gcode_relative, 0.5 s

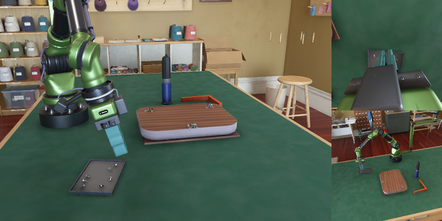R 195 -448 81, 27 1 -96, 2 -100 -1, 8. Camera 200 -1078 375, 15 94 -32, 99 -16 -1

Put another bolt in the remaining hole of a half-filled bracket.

G91 G1 X-27.5 Y-18.1 Z-27.5 A0.1 B-2.7 C29.2 S9.2
